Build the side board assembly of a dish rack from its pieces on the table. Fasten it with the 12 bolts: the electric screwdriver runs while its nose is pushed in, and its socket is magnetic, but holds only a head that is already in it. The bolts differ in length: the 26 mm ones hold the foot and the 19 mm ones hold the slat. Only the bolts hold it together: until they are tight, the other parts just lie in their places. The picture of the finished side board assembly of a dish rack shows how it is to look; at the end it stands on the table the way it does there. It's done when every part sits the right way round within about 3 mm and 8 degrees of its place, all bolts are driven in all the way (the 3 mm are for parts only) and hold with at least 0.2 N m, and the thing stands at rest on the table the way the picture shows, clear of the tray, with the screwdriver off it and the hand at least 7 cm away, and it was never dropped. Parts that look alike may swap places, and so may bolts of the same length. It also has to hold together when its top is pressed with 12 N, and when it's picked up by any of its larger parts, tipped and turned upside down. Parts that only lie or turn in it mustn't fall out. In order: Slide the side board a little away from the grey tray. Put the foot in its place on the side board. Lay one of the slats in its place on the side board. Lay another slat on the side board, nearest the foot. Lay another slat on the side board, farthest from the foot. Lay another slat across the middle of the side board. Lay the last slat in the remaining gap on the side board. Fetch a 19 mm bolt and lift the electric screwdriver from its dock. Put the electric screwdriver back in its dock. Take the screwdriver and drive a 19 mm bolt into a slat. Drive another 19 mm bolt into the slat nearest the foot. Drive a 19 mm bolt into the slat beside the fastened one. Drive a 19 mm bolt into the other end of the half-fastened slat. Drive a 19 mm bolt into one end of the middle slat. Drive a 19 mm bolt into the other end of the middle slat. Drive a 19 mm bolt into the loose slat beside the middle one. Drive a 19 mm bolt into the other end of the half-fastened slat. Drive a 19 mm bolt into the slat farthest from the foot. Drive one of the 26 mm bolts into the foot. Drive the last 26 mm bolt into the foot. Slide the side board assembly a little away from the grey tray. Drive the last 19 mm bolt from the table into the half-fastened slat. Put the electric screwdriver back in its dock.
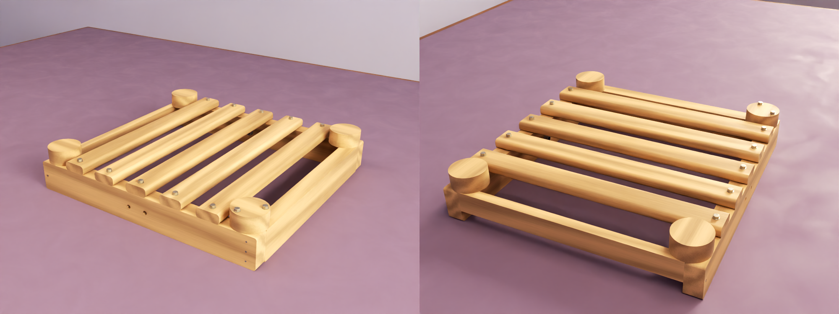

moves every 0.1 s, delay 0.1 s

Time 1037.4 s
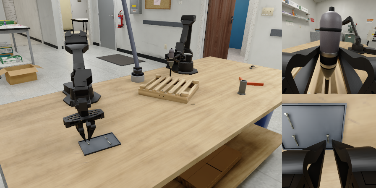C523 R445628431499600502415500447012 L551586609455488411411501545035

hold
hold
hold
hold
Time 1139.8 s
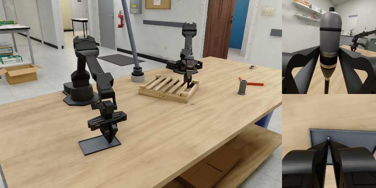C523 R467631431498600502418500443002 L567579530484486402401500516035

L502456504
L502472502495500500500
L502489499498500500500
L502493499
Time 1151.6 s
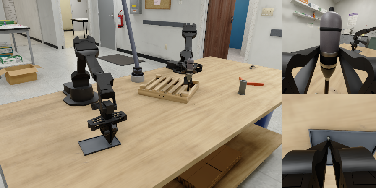C523 R467631431498600502418500443002 L566584530484488402401501516035

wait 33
L500493500
L500476501496500500500
L501457503492500500500
L500452504
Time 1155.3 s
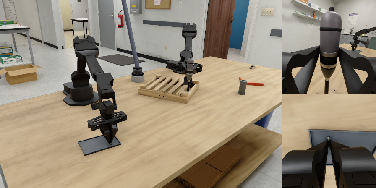C523 R467631431498600502418500443002 L566584530484488402401501516035

L500454504
L500469502494500500500
L500486500497500500500
L500491499498500499500
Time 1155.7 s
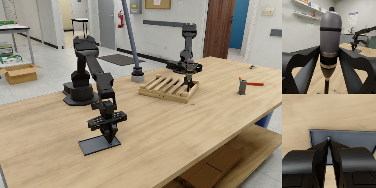C523 R467631431498600502418500443002 L566584530483488402401501516035

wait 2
L500492500498500500500
L500493499
L499494499
L499494499498500499500
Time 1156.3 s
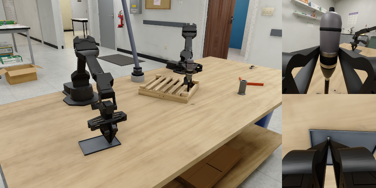C523 R467631431498600502418500443002 L566584530483488402401502516035

hold
L500494499
hold
hold
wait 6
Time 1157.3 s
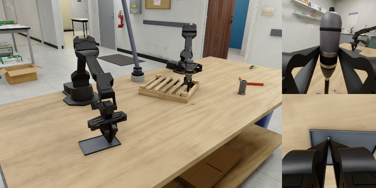C523 R467631431498600502418500443002 L566584530483488402401502517035

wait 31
R500494497498501499500 L500495499
R501479495496500498500 L501499500499500499500
R503464494494500497500 L501501500500500499500
R507455497494499496500 L501503500
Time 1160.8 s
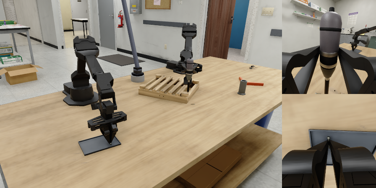C523 R467631431498600502418500443002 L566584530483488402401502517035

R513448501495496494500 L501504500
R525448509496492491500 L501505500501500500500
R537451517498487488500 L501505500
R549453526498483485500 L501506500
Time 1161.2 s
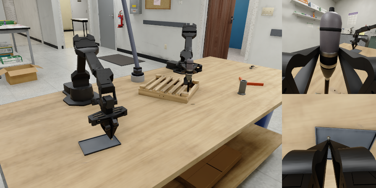C523 R470624433502600502420503440002 L566584530483488402401502517035

R558454534498480482500 L501507500
R562457540499479480500 L501507500502500499500
R563461544499478479500 L501508500
R562467546499479479500 L501509500
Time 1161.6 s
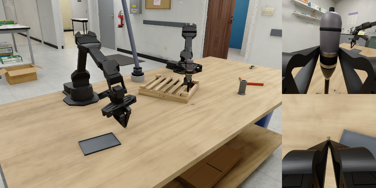C523 R487617444517598507436517425002 L566584530483488402401502517035

R561471547499479479500
R561473548499480478500 L501509500
R560472549499480477500 L501509500
R559469548498481477500
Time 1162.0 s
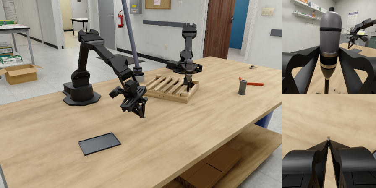C523 R507615460535592517463531412002 L566585530483488402401502517035

R557465548498482477500 L501509500
R555462548498482477500
R553458547498483477500 L501509500
R550455546498484477500
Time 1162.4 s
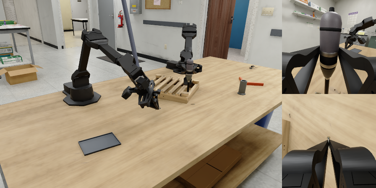C523 R522611473548584526485536408002 L566585530483489402401502517035

R545454541497486478500 L501509500
R537457533497489481500
R527461522497493485500 L501509500
R517466512
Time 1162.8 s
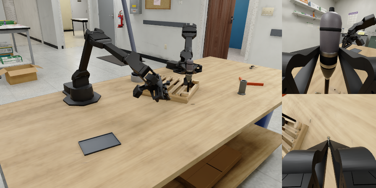C523 R534606485557575535506538408002 L566585530483489402401502517035

hold
L501509500
hold
hold
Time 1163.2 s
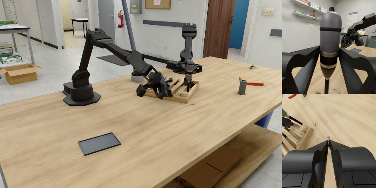C523 R536605488558573536509538408002 L566585530483489402401502517035

hold
hold
hold
L501509500
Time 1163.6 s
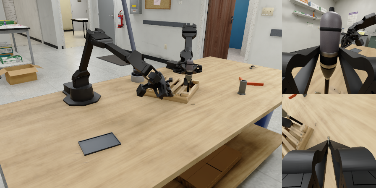C523 R536605488558573536509538408002 L566585530483489402401502517035

hold
hold
hold
L501509500
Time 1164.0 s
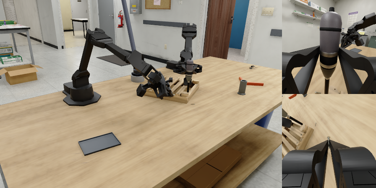C523 R536605488558573536509538408002 L566585530483489402401502517035

hold
L501509500502500499500
hold
hold
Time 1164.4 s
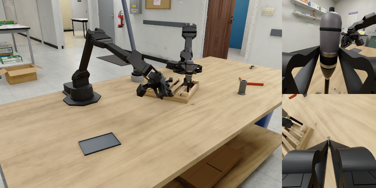C523 R536605488559573536509538408002 L566585530483489402401502517035

hold
R504474499
hold
L501509500
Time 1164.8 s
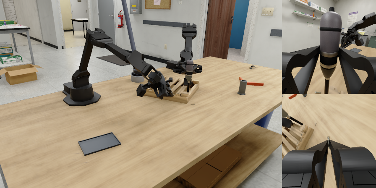C523 R536605488559573536509538408002 L566585530483489402401502517035

hold
hold
R504474499 L501509500
hold
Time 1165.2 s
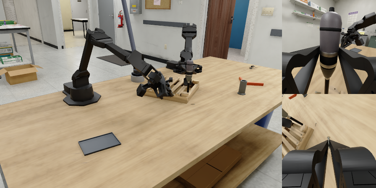C523 R536605488559573536509538408002 L566586530483489402401502517035

hold
L501509500
hold
L501510499
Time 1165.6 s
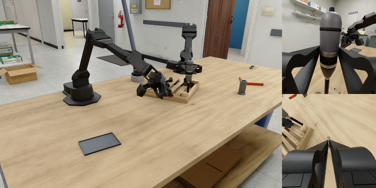C523 R536604488559573536509538408002 L566586530483489402401502517035

hold
hold
hold
L501509499
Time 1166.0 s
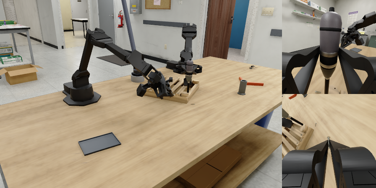C523 R536604488559573536509538408002 L566586530483489402401502517035

L501509500502499499500
hold
L501510500
L500510500502500499500
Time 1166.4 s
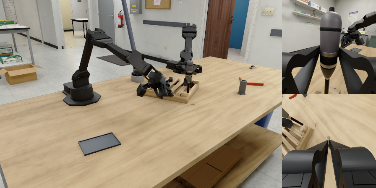C523 R536604488559573536509538408002 L566586529483489402401502516035

hold
hold
hold
hold
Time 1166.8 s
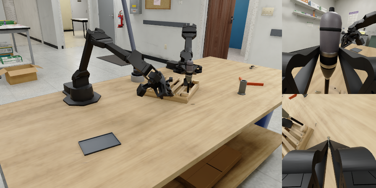C523 R536604488559573536509538408002 L566586529483489402401502516035

hold
hold
hold
hold
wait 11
